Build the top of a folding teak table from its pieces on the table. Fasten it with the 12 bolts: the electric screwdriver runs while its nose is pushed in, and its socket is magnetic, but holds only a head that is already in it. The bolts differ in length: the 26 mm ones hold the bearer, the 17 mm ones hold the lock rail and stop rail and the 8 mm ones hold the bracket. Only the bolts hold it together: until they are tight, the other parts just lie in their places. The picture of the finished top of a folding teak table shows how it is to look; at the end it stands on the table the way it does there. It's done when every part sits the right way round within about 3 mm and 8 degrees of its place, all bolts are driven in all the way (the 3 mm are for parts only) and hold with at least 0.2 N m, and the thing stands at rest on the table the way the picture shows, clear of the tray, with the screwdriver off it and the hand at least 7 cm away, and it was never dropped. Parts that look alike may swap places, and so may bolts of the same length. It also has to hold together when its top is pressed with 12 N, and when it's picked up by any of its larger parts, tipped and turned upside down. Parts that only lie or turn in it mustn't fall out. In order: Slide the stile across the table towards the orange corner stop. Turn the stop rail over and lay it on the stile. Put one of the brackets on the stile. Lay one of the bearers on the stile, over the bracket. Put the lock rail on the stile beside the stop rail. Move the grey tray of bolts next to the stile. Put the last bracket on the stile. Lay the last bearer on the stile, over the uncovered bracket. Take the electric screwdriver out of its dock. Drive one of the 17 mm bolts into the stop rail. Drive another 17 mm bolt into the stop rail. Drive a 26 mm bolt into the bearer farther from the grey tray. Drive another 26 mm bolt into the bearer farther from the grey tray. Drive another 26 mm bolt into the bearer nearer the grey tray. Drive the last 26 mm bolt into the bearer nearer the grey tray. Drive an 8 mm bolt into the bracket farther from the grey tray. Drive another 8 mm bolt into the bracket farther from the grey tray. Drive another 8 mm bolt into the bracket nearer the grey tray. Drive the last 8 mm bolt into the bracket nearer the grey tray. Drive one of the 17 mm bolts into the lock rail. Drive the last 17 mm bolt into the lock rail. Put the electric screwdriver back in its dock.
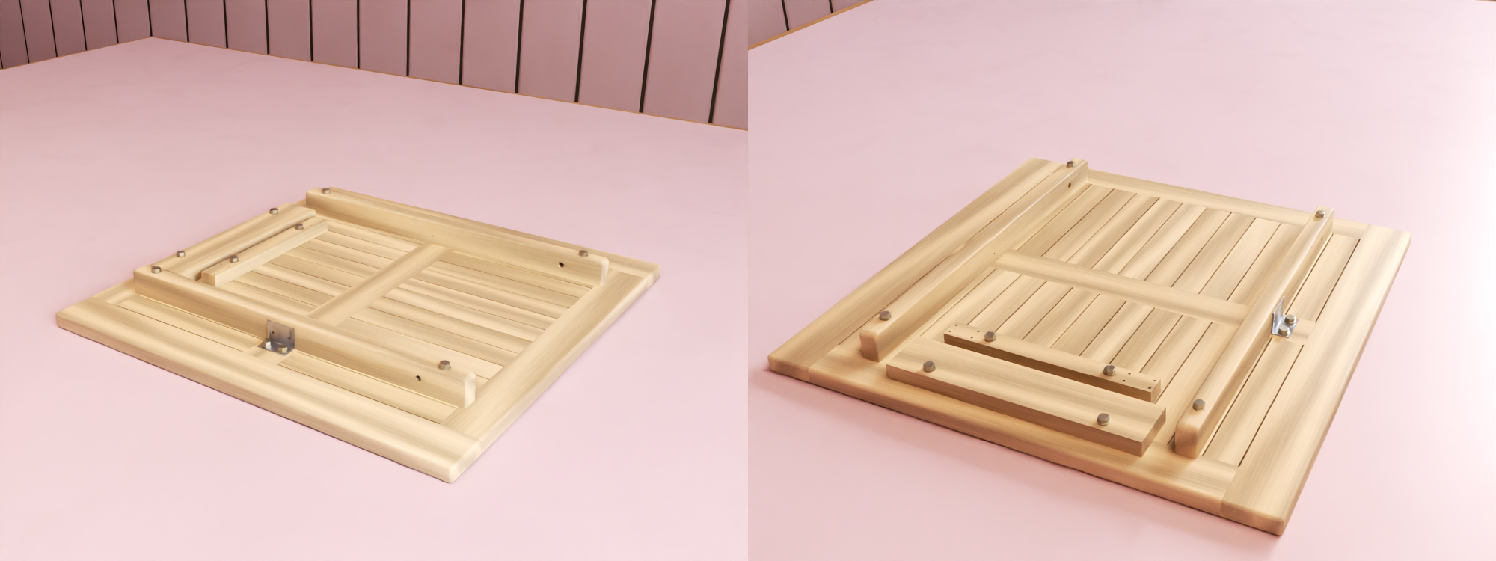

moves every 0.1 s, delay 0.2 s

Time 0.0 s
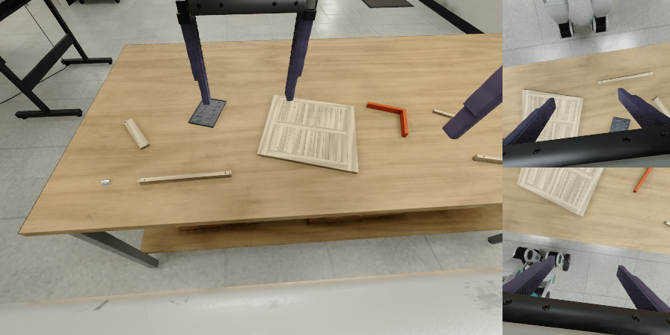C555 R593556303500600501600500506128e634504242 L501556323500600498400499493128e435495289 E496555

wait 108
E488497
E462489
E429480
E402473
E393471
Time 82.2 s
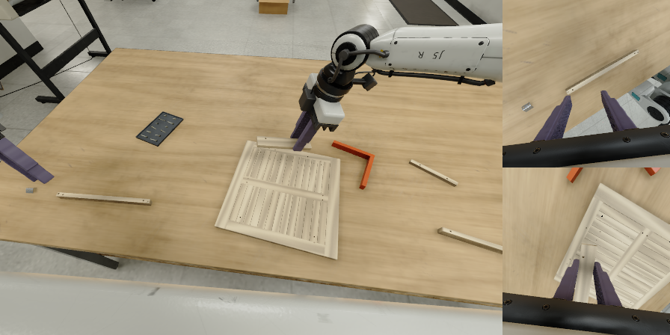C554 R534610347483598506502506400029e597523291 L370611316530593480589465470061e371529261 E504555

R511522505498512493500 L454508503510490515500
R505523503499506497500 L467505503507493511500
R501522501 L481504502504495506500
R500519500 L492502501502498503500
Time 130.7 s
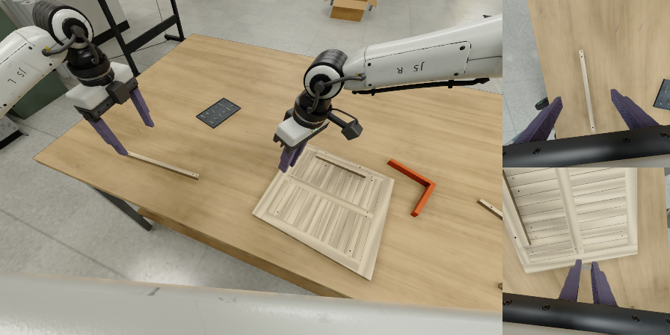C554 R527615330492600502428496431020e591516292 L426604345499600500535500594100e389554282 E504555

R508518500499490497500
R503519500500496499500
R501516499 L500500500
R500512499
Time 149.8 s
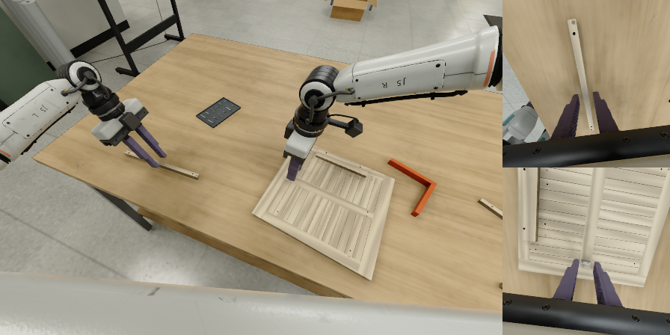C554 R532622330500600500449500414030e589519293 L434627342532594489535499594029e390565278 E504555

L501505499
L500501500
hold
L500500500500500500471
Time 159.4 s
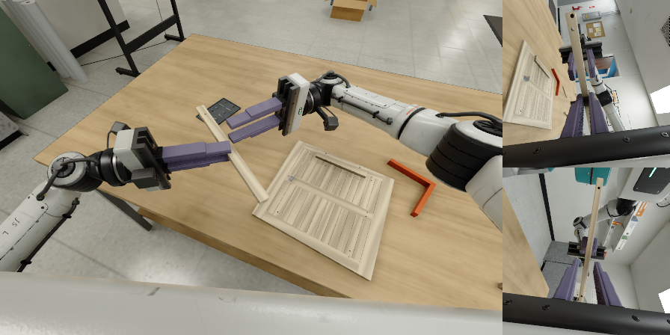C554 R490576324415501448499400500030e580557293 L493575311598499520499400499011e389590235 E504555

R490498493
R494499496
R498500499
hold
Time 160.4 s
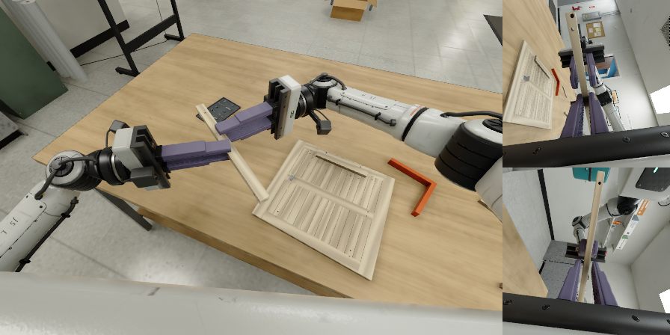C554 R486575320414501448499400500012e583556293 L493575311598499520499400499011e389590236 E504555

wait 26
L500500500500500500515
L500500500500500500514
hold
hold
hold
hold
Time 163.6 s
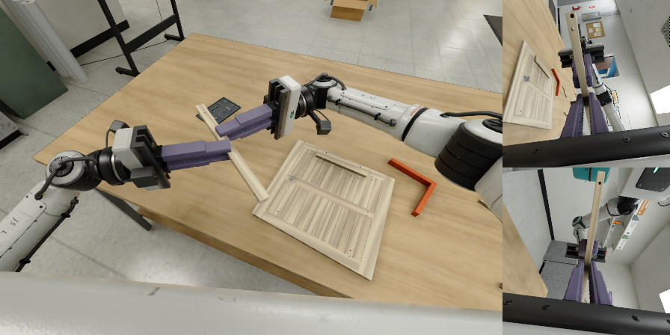C554 R486575320414501448499400500011e583556293 L493575311598499520499400499017e389590236 E504555

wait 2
L499500500
L497500500
L490500498
L480500496
R500499500 L472501498501500503535
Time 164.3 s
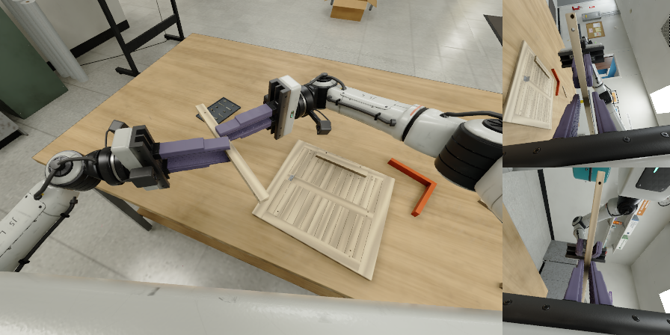C555 R486575320414501448499400500011e583556293 L493575311598499520499400499025e389589235 E504555

R501498500502500500500 L468503503502499508500
R504495499508500499500 L465506509504499515500
R508492499515499498500 L463507515506500521500
R511490499521498498500 L462508519508500525500
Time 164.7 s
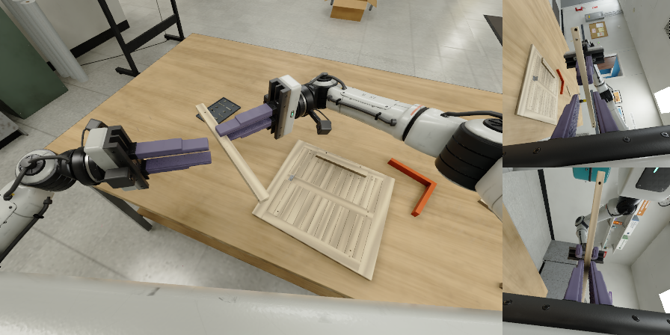C554 R486575320414501448499400500011e583555293 L484575311598502520503400498029e384584231 E504555

R513490499524497498500 L462509520508501526500
R514495499525495497500 L461509520507502527500
R515503500525494496500e512478498 L461509520507503527500e489464521
R516510500525493497500 L460509520506504527500
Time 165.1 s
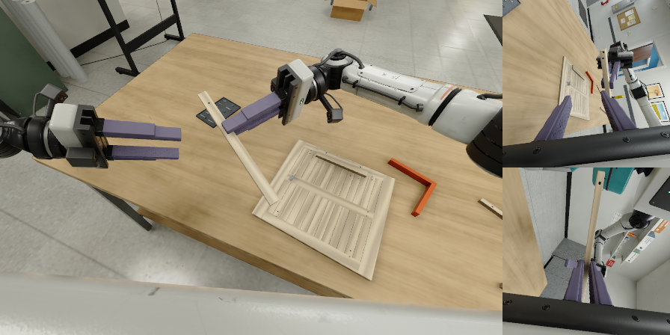C555 R490571320416519449497405470011e590547293 L465579318591536523539409488060e373567237 E504555

R517515500526492497500 L459508520505505526500
R516516500526490496500 L457507519504506526500
R516515501525489495500 L457506518504506527500
R517516501524488494500 L461504517503506525500
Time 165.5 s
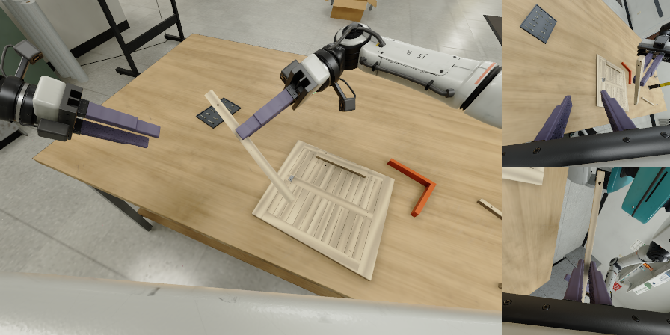C554 R497575320422542453497424435011e595541291 L447583327571567522570433476060e369555246 E504555

R518516501523487494500 L467503516502506522500
R518516501523485494500e506486497 L477502511501505515500
R518515501522484494500 L489501505500503508500
R518516500521484493500 L497501500
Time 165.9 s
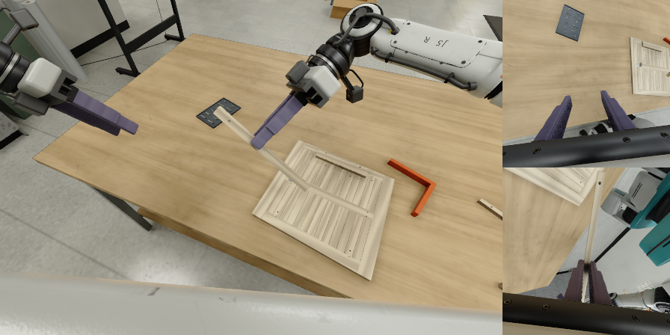C554 R504582320435564460507453412011e598536290 L430585334545587520587463466060e373554258 E504555

R518519500520483493500
R518520501519482492500
R518522501518482491500
R517524501516481491500
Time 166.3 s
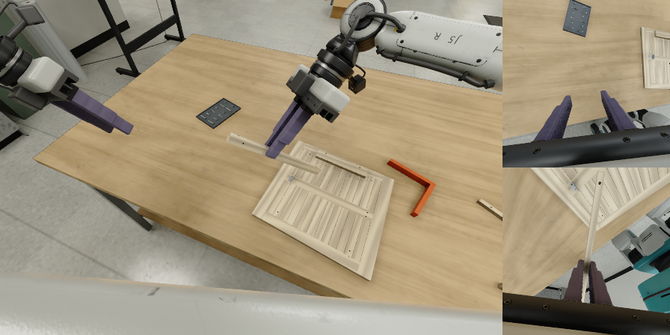C554 R512589321450582470527481405011e601531289 L427586336539590519588469464060e374554260 E504555

R517524502515480491500
R517524502515480490500e497493501
R517523501514480489500
R518523500513479488500
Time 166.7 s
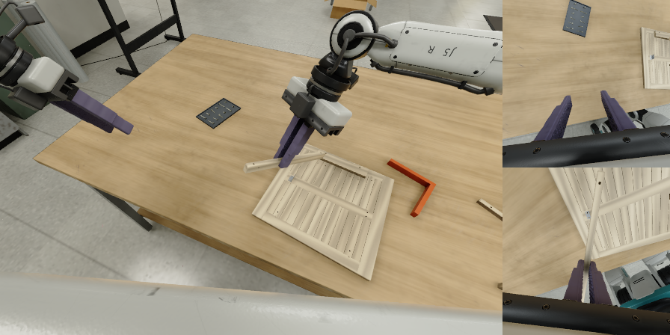C554 R520600321469593481552500415011e601530289 L427586336539590519588469464060e374554260 E504555

R517524500512479488500
R515525500509481489500
R513526500506485491500
R509525501504491494500
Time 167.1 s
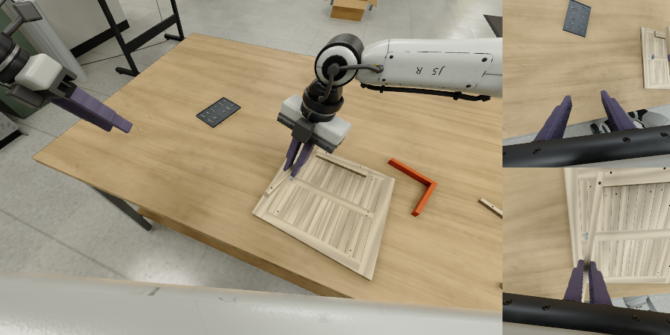C554 R527609321490599494577504436011e599527290 L427585336539590519588469464060e374554261 E504555

R504523501
R501520500
R500518499
R499513500
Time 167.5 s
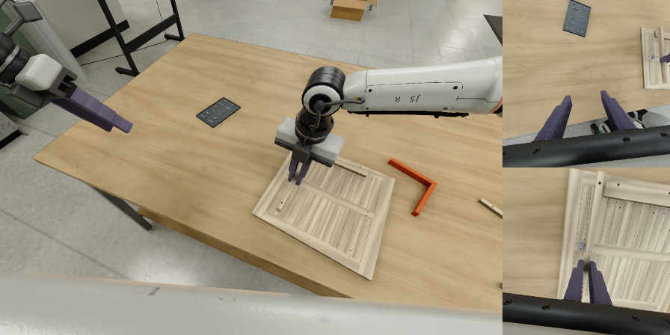C554 R531620322500600500586500448011e597530291 L427585336539590519588469464060e374554260 E504555

R499507500
hold
R500500500
hold
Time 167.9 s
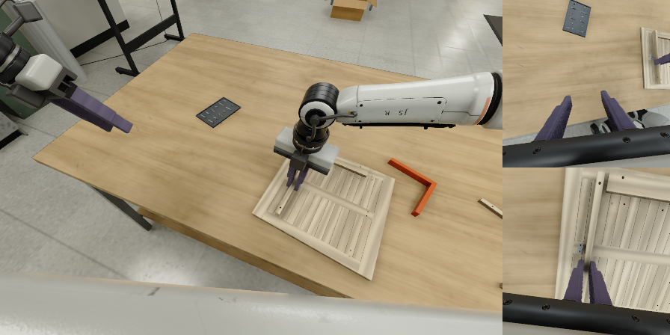C555 R531626321500600500585500448011e596533291 L427585336539590519588469464060e374554260 E504555

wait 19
R499501501
R498502502
R498502502
R499501502501499500500
R500501501
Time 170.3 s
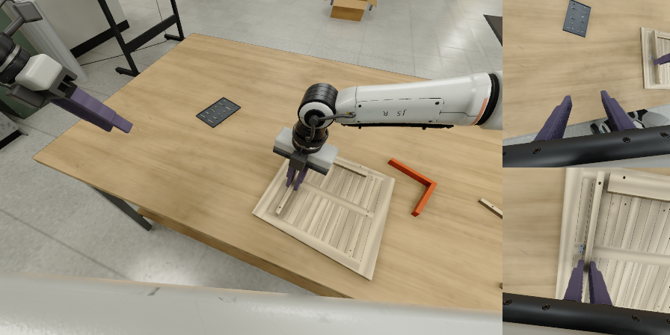C554 R531626322499600500585500448011e596534292 L427585336539590519588469464060e374554260 E504555

R500503500
R500504499
R500503499
R501502499
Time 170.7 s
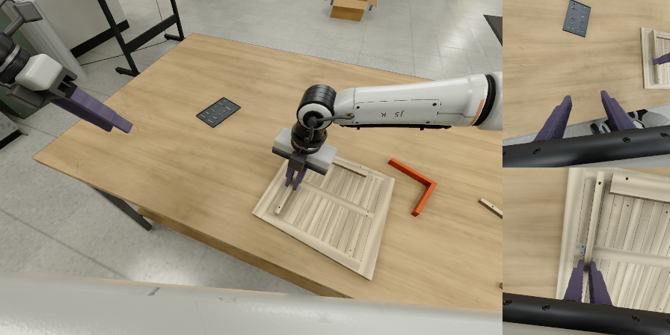C554 R530627322499600501586501449011e595534292 L427585336539590519588469464060e374554261 E504555

hold
hold
hold
hold
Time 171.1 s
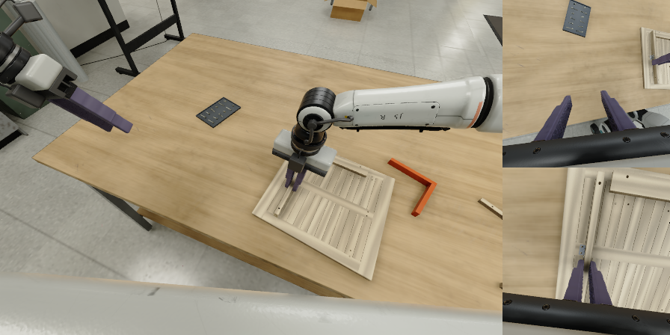C554 R530628322499600501586501448011e596535292 L427585336539590519588469464060e374554261 E504555

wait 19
R500501500500500499514
R500501500500500499513
hold
R501501500500500500500
hold
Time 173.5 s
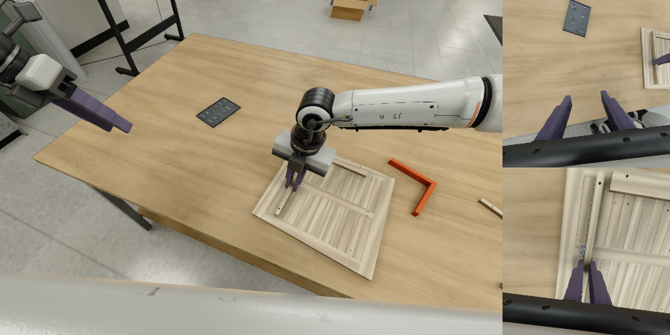C554 R531628322500600500586500448022e595535292 L427585336539590519588469464060e374554260 E504555

R500499500
hold
hold
R500498500
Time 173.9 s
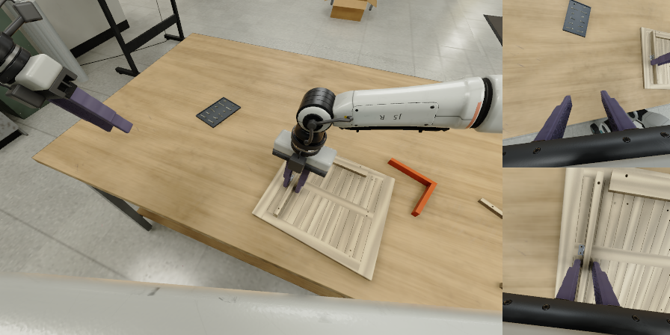C554 R531628322500600500586500448024e595535292 L427585336539590519588469464060e374554260 E504555

R500491501
R499483502
R498473501
R499466500e503479498
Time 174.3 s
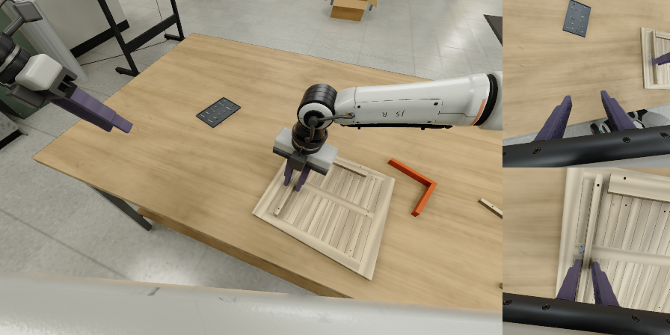C555 R531627322500600500586500448024e596534292 L427585336539590519588469464060e374554260 E504555

R499467499
R499473498
R500485499
R501493500
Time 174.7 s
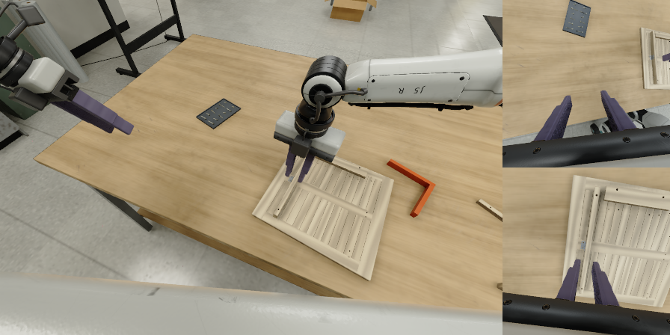C554 R530613322500600501586501448024e597528291 L427586336539590519588469464060e374554260 E504555

R501498501
hold
hold
hold
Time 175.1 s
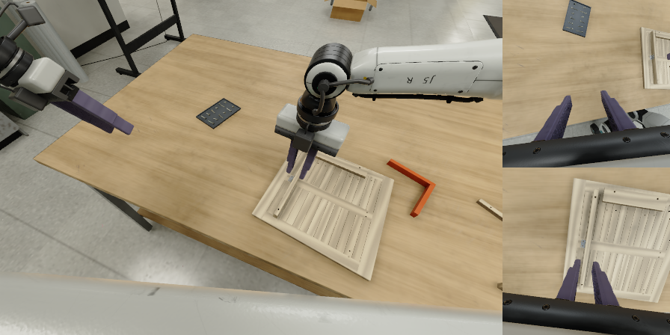C554 R530610322500600500586500448024e597525290 L427586336539590519588469464060e374554260 E504555

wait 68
R501500500500501501540
R509501498500504501540
R520502496500508500540
R534502495500514500540
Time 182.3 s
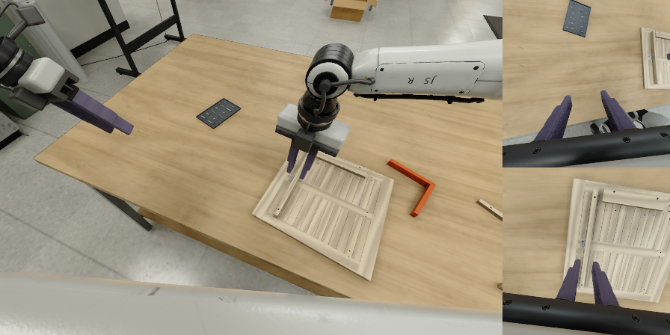C555 R531610322499600500585501447024e598526290 L427586336539590519588469464060e374554260 E504555

R545502494500519500540
R550503492500521500528
R551504490499521499500
R551505491499521499500e531500468
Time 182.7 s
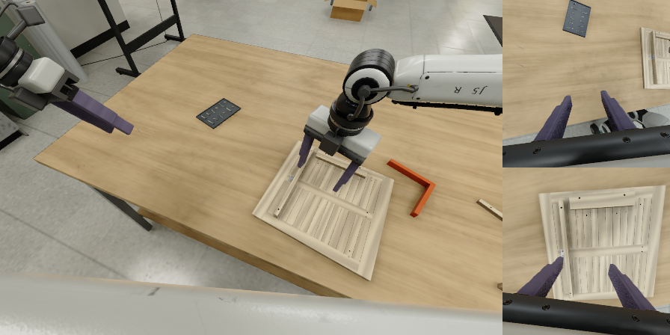C555 R547611320499600501570501429100e609526283 L427586336539590519588469464060e374554260 E504555

R552505492500521500500
R551503493500521500500
R550503493499521499500
R550504493499522499500e519502469
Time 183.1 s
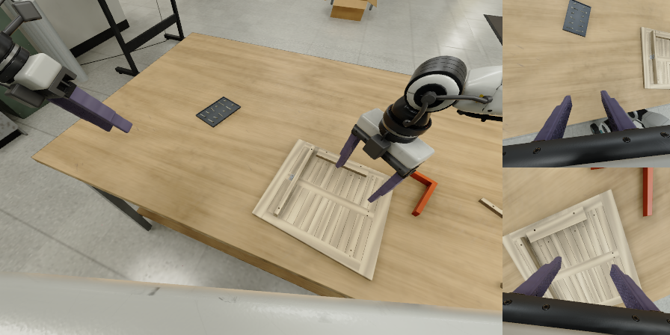C555 R570611316499600501544502410101e624525268 L427585335539590519588469464060e374554260 E504555

R550504493499522499500
R550503492500521499500
R549503492500521499500
R550503492500521500500
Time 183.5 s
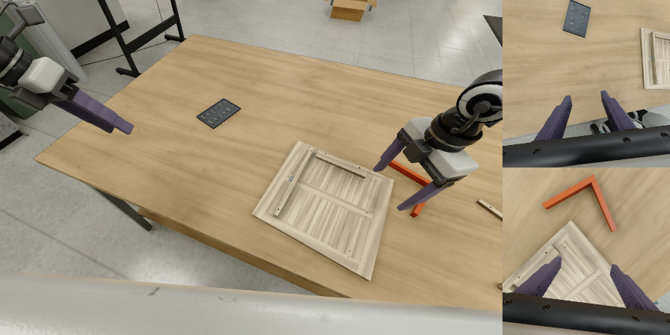C554 R592615313500600500513500401101e633529254 L427586336539590519588469464060e374554260 E504555

R551504491500521500500
R551504490500521499500
R551502491500521499500
R550502492500521499500
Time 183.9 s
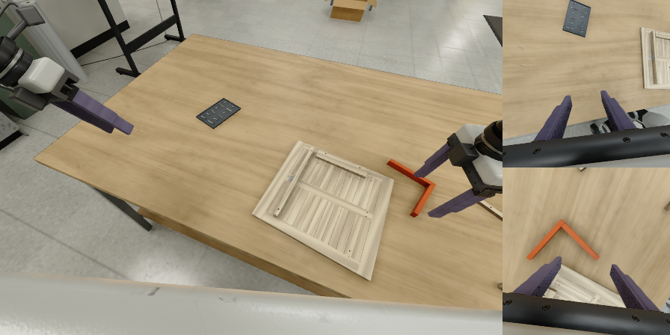C554 R614616310499600501481500402101e638531241 L427586336539590519588469464060e374554260 E504555

R549502492500521499500
R550503491500521499500
R552503491500521500500
R553503491500521500500
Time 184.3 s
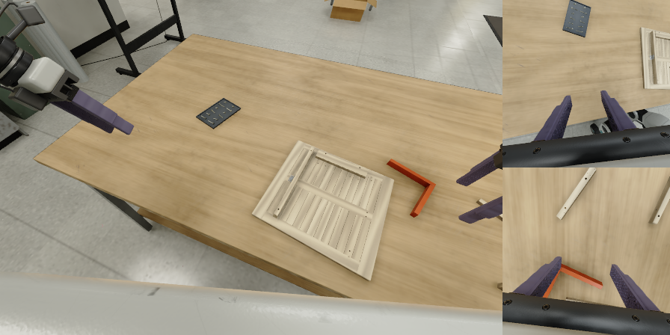C554 R636617306500600500451500413101e639533232 L427586336539590519588469464060e374554260 E504555

R552504491500521499500
R549504491500520499500
R543502493500518499500
R530501496500512499500
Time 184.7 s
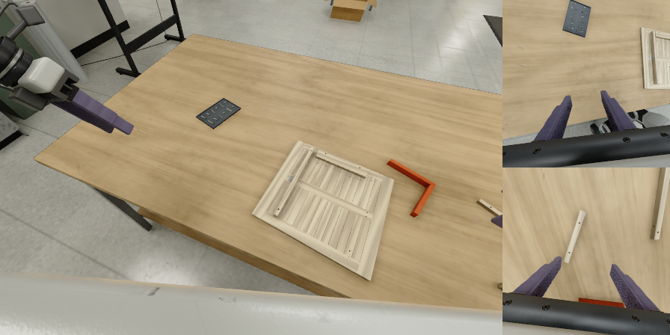C554 R659619302500600500425500433101e640534230 L427586336539590519588469464060e374554260 E504555

R516501499500506499500e499497506
R506501500 Le500502500
Re500498501
Le500503501
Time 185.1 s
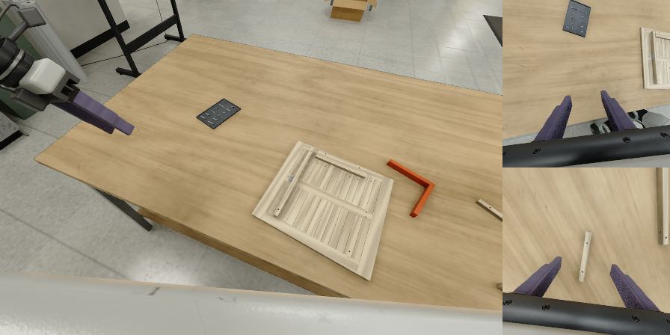C554 R670620300500600500416500446101e639534233 L427587335539590519588469464060e374554260 E504555

Re500497501
Le500503500
Re500497501
Le501504501
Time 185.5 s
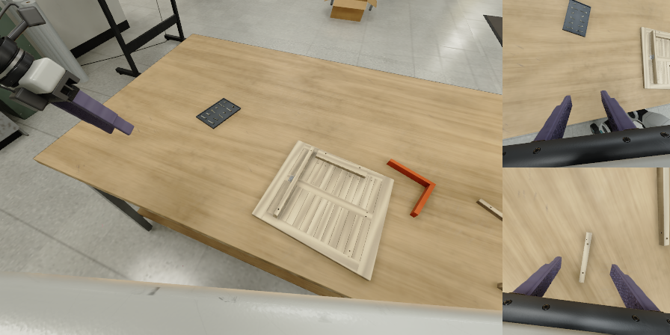C555 R671620300500600500416500446101e639535233 L427587335539590519588469464060e374554260 E504555

hold
L500501500
hold
hold
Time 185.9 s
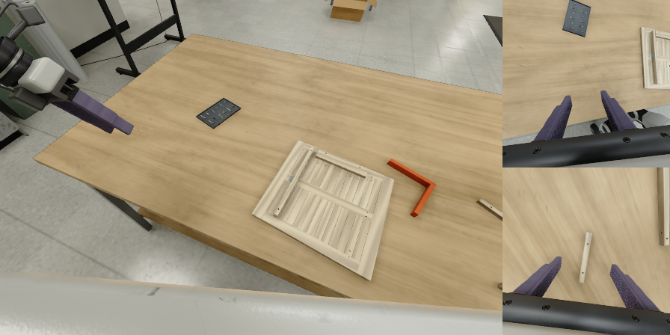C555 R671619300500600500416500446101e639534233 L427586335539590519588469464060e374554260 E504555

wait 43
R501505500500501500460
R502513500500501500460e499499506
R502516500500501500460
R501512501500500500460
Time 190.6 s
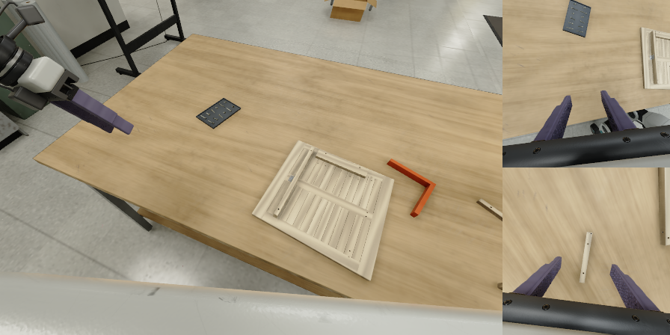C554 R671621300500600500416500446100e639534234 L427586336539590519588469464060e374554260 E504555

R501507500500500500461
hold
hold
hold
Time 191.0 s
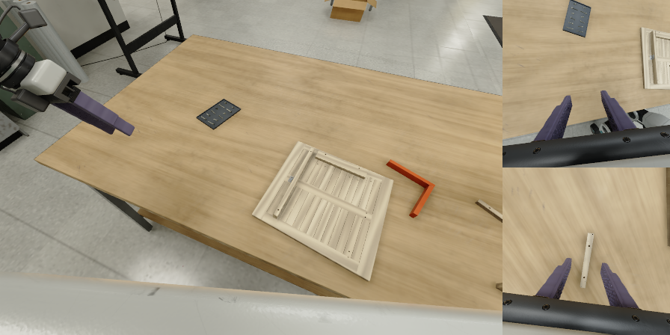C555 R671626300500600500415500447050e639535236 L427587336539590519588469464060e374555260 E504555

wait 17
R499501500
R499506500
R500513500
R500516500
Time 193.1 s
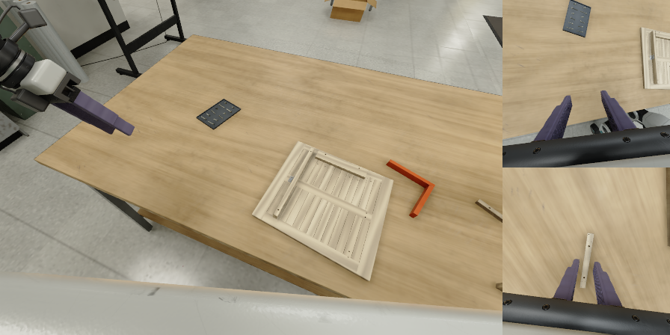C554 R671626300500600500415500447029e639535236 L427587336539590519588469464060e374555260 E504555

R500515500
R499509501
hold
hold
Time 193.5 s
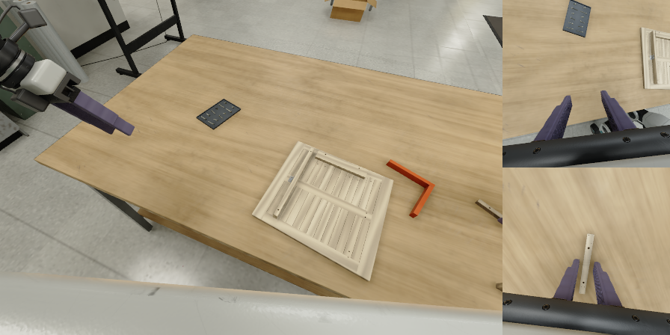C555 R671632300500600500415500447029e638537238 L427587336539590519588469464060e374555260 E504555

R501500500500499500471
hold
hold
hold
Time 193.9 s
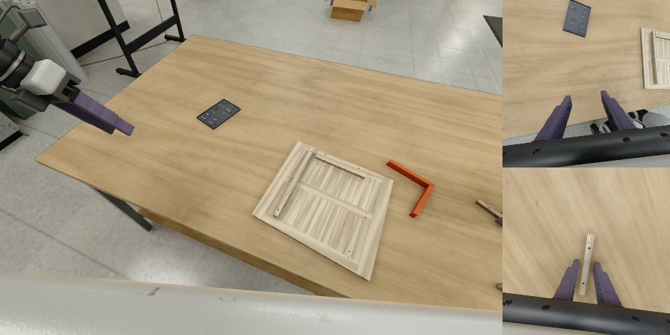C554 R671633301500600500416500446029e638537239 L427587336539590519588469464060e374555260 E504555

hold
hold
hold
hold
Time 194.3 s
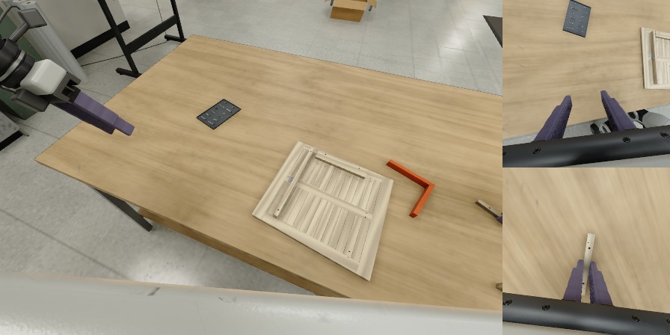C554 R671633301500600500416500446012e638537239 L427587336539590519588469464060e374555260 E504555

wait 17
R500496500
R500486500
R498476500
R494468501
R486470503500499499500
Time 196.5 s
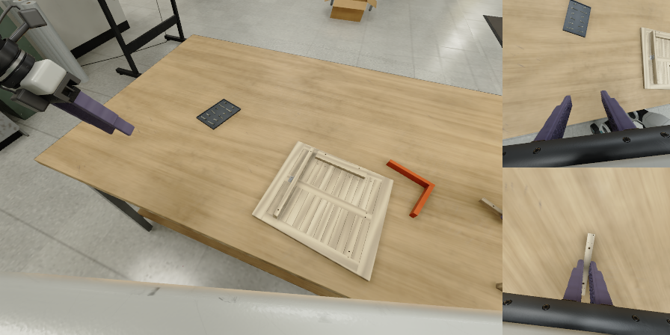C555 R671631301500600500416500446012e638536237 L427587336539590519588469464060e374555260 E504555

R472481509501497499500
R461491514502495499500
R455497515502494499500
R453499515502494499500
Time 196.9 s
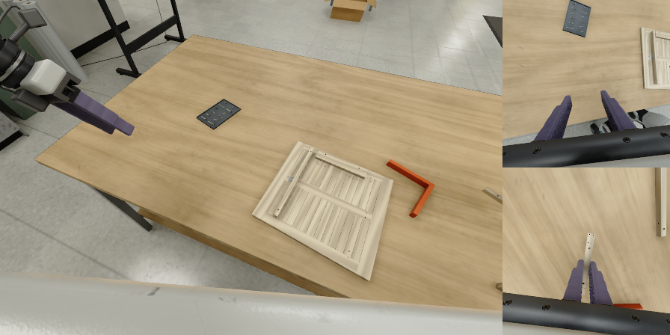C554 R662619303502600502418503443012e639534232 L427587336539590519588469464060e374555260 E504555

R452498517503494499500
R451498519503493499500
R450499519502493499500
R451499519502494498500e496496519
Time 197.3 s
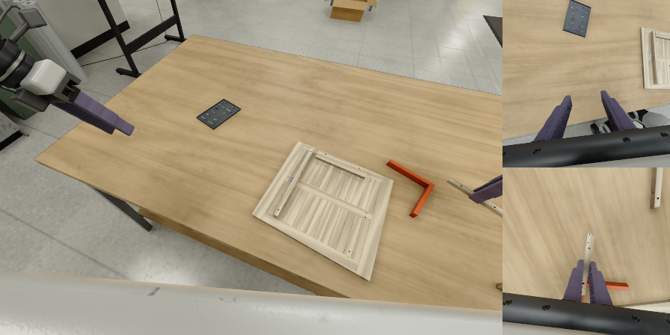C554 R644618310504600505423507437012e639534232 L427587336539590519588469464060e374555260 E504555

R452499519503494498500 Le499500499
R452499518503494499500e494496524
R452499518502494498500 Le500502500
R452498519502494498500e489494531
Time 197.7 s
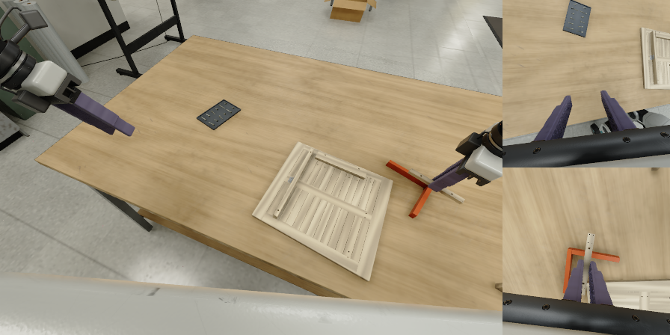C554 R620618319507599510430512429012e638534240 L427588336539590519588469464060e374554260 E504555

R453500519502494498500 Le500504500
R453499520503494498500e485495533
R453502518502494498500 L500501500500500500500e500504501
R453500518503494498500e479496535
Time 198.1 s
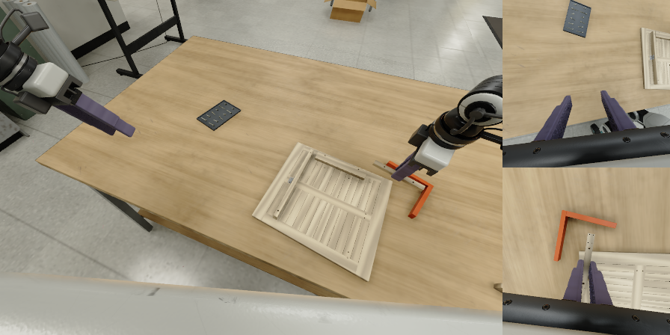C554 R599618327509599514437516424012e633533253 L427588336539590519588469464060e374554260 E504555

R454501516502494498500 Le500504501
R455499517503494498500e475496532
R460504514502495498500
R470508511502496499500
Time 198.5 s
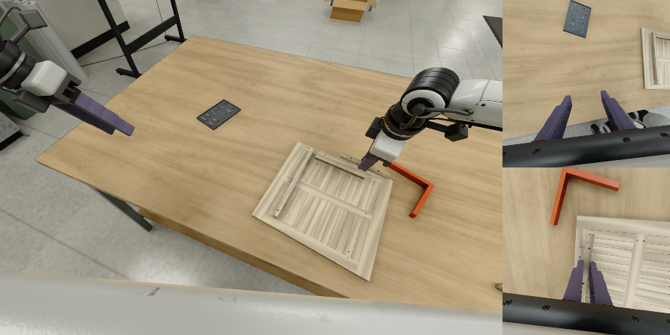C554 R579617335511598518445521419012e624532269 L427587336539590519588470464060e374554260 E504555

R485518504
R496523501500499500500
R499522500
R500517500
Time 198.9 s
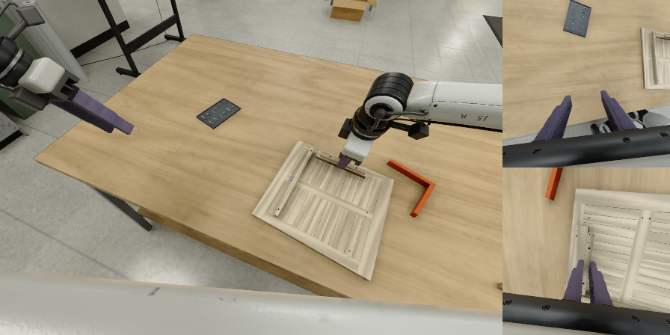C554 R568622338512597520449524417012e616532278 L427586336539590519588470464060e374554260 E504555

R500510500
R500505500
hold
hold
